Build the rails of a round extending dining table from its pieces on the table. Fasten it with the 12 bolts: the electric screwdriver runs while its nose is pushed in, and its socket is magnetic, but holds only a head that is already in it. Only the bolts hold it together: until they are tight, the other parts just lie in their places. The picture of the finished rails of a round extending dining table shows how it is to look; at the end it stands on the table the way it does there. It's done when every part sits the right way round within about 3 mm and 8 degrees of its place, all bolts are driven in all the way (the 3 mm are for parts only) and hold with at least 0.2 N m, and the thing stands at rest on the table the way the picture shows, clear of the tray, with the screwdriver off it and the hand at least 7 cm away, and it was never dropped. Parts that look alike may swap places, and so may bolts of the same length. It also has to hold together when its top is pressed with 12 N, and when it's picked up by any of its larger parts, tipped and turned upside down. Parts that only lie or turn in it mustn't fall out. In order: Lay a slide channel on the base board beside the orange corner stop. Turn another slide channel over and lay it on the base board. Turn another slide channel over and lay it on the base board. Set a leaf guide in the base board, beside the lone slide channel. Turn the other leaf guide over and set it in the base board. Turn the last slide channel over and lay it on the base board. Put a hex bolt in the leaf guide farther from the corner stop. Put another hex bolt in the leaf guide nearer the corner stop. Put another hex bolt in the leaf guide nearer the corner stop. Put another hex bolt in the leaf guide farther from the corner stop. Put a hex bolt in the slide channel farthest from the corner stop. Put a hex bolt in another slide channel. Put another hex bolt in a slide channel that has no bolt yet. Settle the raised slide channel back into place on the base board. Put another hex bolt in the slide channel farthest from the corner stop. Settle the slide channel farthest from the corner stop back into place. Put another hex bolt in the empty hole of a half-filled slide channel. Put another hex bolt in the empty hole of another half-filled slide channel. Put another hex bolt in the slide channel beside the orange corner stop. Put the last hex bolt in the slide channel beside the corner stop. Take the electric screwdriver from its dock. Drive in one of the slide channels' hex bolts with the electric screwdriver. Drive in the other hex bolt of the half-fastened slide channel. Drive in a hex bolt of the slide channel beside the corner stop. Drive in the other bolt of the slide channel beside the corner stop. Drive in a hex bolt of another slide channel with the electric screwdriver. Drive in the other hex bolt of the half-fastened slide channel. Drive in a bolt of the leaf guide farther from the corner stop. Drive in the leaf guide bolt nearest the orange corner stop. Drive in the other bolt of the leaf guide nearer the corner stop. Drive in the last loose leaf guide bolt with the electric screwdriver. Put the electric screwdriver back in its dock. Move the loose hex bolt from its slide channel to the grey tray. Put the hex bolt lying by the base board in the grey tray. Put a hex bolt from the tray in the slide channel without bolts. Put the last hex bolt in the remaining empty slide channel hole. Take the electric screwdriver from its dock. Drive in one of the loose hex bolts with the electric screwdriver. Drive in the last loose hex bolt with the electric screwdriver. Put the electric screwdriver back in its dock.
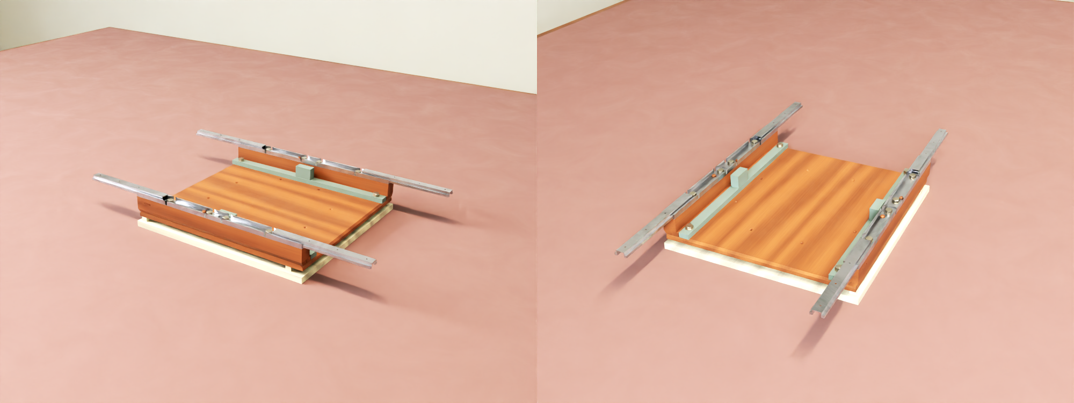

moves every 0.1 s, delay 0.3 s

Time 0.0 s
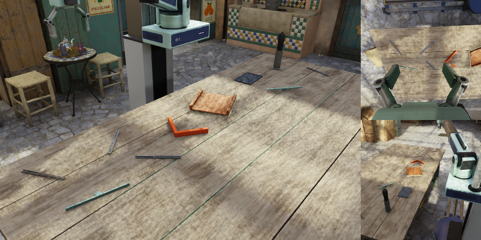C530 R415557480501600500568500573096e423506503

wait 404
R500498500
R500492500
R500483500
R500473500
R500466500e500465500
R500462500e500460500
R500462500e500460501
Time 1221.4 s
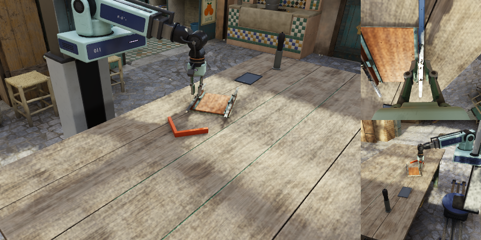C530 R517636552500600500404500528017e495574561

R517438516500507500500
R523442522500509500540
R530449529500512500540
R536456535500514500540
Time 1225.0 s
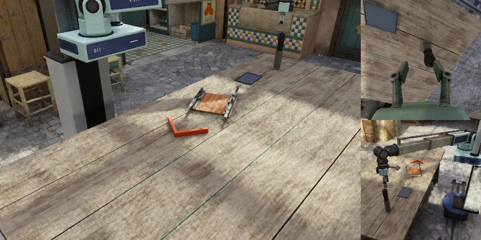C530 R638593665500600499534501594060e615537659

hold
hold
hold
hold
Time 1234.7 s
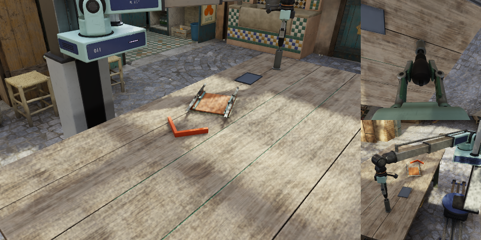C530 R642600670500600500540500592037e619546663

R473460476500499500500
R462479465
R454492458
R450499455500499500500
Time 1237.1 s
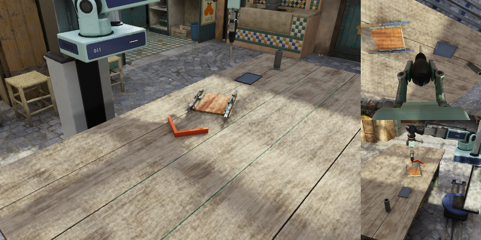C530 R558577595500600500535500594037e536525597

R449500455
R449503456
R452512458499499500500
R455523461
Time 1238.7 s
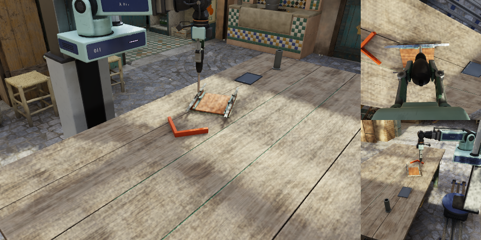C530 R520601561500600500532500595037e497545568

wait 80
R499500499
R498500496
R498501493
R498502493
R499503495
R499502498
hold
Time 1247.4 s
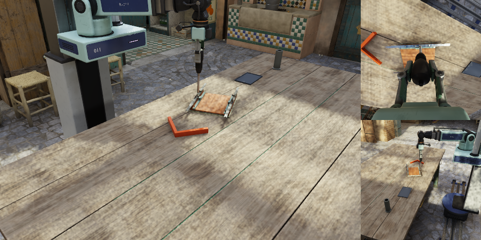C530 R520601560500600500532500595037e497546568

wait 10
R500500500
R500501500
hold
R500501500
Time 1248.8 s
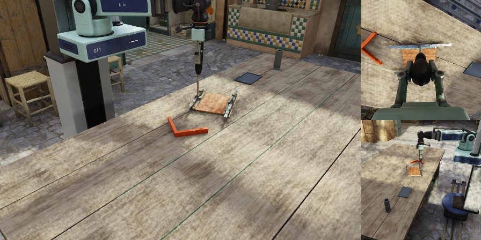C530 R520602559500600500532500595037e497546567

hold
hold
R500500500
hold
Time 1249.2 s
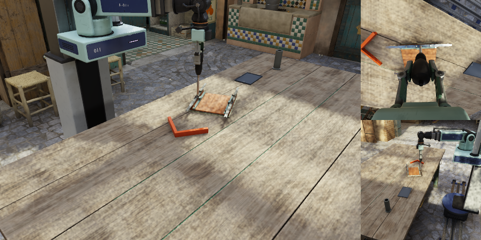C530 R520603559500600500532500595037e497547567

hold
hold
hold
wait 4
R499500500
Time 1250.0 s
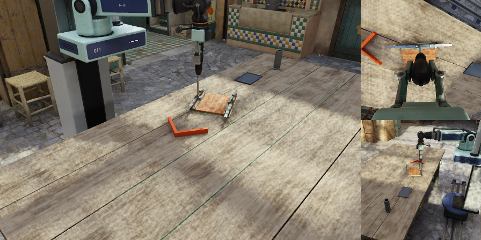C530 R520603559500600500532500595037e497547567

R499500499
hold
R499500499
R499500499
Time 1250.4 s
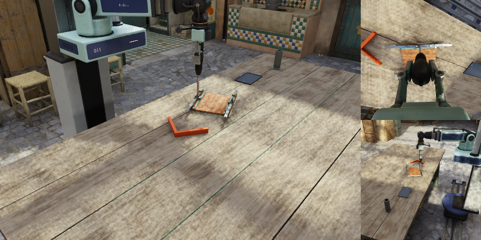C530 R520603559500600500532500595037e497547567

hold
hold
hold
hold
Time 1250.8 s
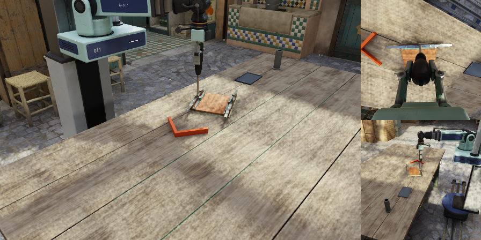C530 R519603558500600500532500595037e496547566

hold
hold
hold
R500500500
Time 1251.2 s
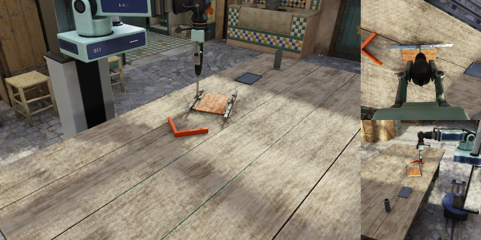C530 R519603558500600500532500595037e496547566

R501503500
R501505500
R500506500
hold
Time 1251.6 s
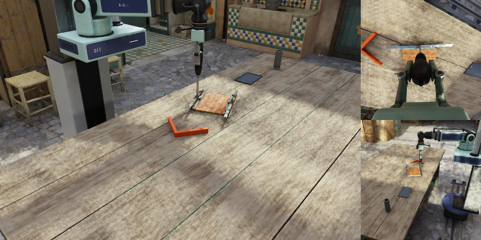C530 R519603558500600500532500595037e496547566

hold
hold
hold
R500504500
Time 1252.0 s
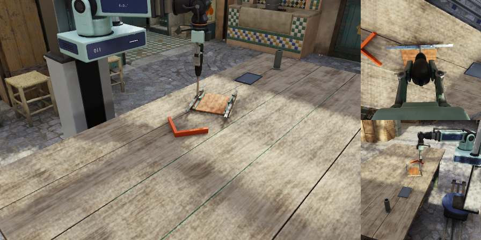C530 R519604558500600500532500595037e496548566

hold
hold
R500504500
hold
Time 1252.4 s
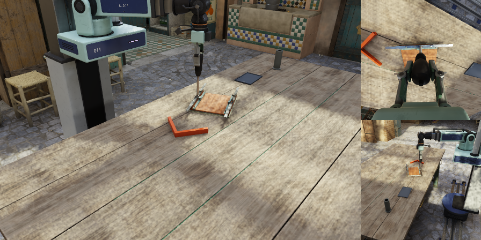C530 R519604558500600500532500595037e496548566

hold
hold
R500504500
hold
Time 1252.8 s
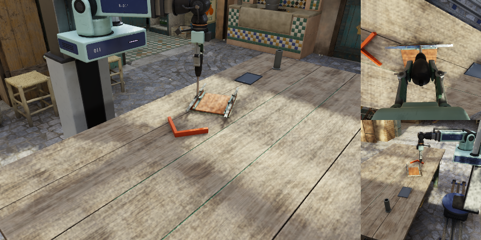C530 R519604558500600500532500595037e496548566

hold
R501504500
hold
hold
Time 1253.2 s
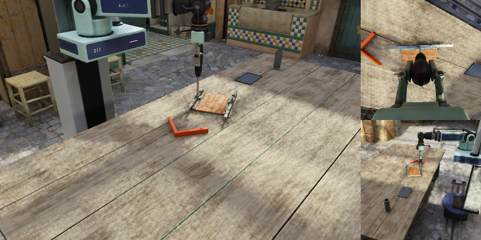C530 R519604558500600500532500595037e496548566

R500504500
hold
hold
hold
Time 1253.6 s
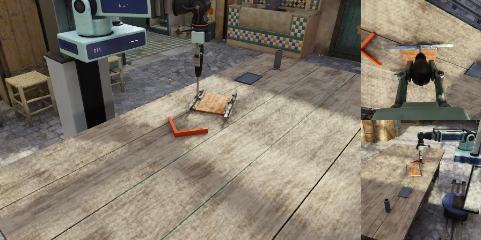C530 R519605558500600500532500595037e497548566

hold
hold
hold
hold
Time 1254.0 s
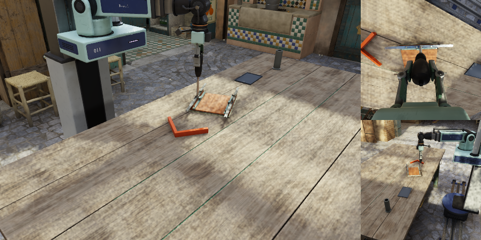C530 R519605558500600500532500595037e496549566

hold
hold
R500504500
hold
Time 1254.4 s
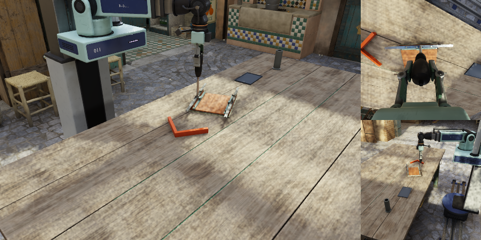C530 R519605558500600500532500595037e496549566

hold
R500504500
hold
R500504500
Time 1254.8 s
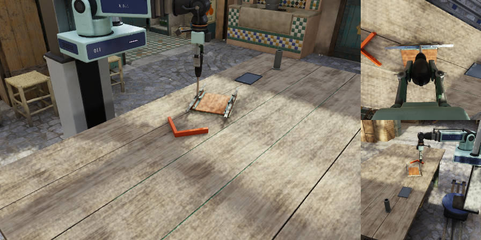C530 R519605558500600500532500595037e496549566

hold
R500504500
hold
R500504500
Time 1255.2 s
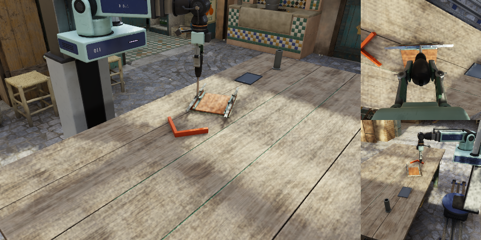C530 R519605558500600500532500595037e496549566

hold
R500505500
hold
R500504500
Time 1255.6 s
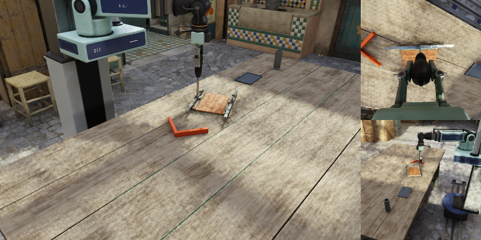C530 R519605558500600500532500595037e496549566

hold
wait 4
R501505500
hold
R500504500
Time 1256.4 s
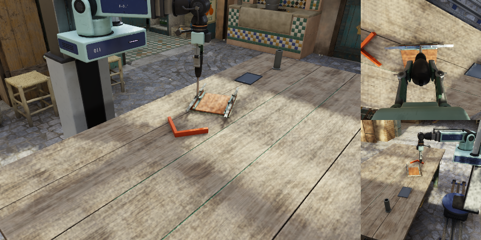C530 R519605558500600500532500595037e496549566

hold
R500504500
hold
hold
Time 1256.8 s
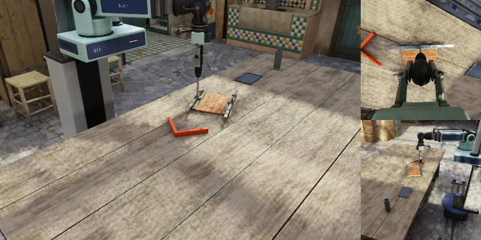C530 R519605558500600500532500595037e497549566

R500505500
hold
hold
hold
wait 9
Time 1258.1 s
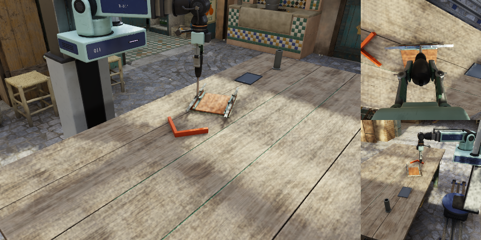C530 R519605558500600500532500595037e496549566

hold
hold
hold
hold
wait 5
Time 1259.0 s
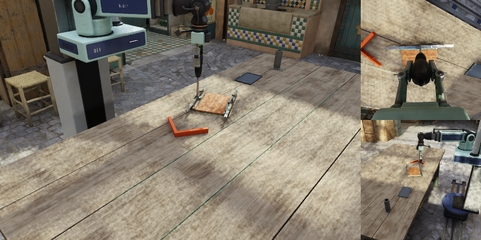C530 R519605558500600500532500595037e496549566

hold
hold
hold
hold
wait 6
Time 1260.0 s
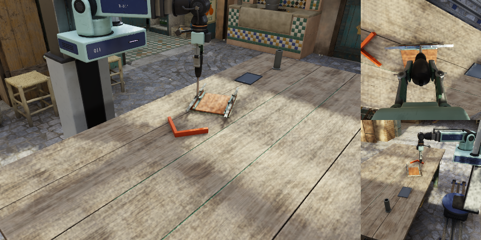C530 R519605558500600500532500595037e496549566

hold
hold
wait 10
R501503501499500501500
R502500503498500501500
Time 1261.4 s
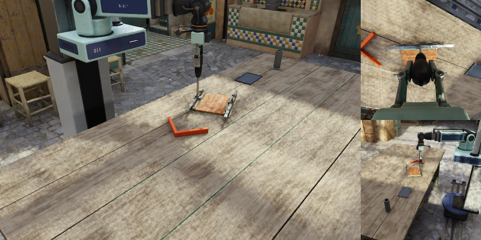C530 R519605558500600500532500595037e496549566

R504499509494500503500
R506499516489500504500
R508502523484500505500
R509504526482500506500
R509506527481500506500
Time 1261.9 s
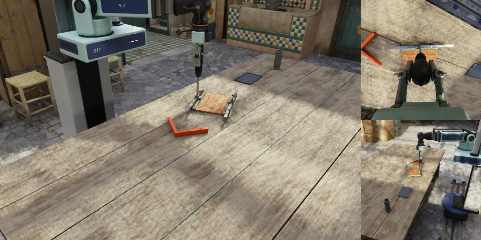C530 R520605559499600498532503595037e497549568

R509507526481500506500
R509508524482500506500
R508508521484501505500
R506506516488501504500
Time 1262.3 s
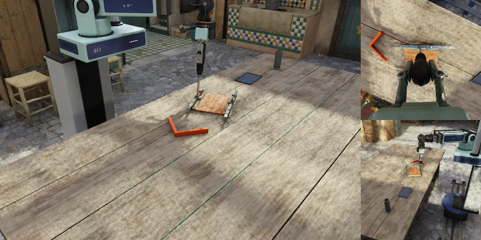C530 R523605567492597478531523592037e503550583

R504504510492500502500
R502500505
R501496502
R499492499502500499500
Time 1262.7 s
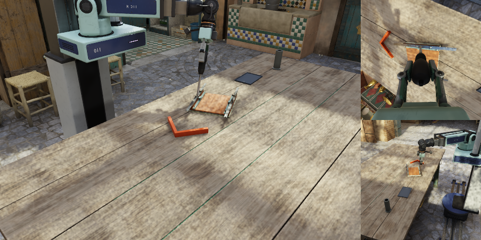C530 R525608575486591460529542586037e509555597

R498488495505500498500
R496488491510500497500
R496489488514500495500
R495491487517500494500
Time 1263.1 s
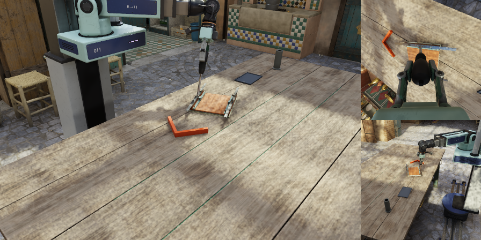C530 R526607576485589458529545585037e510556600

R494492486519500494500
R495493486518500494500
R495494487517500494500
R496495489514500495500
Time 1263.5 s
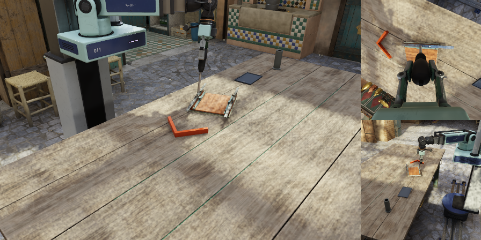C530 R524604572490595471531531590037e506550591

R497495491512500496500
R498496493509500497500
R499497495507500498500
R499498497
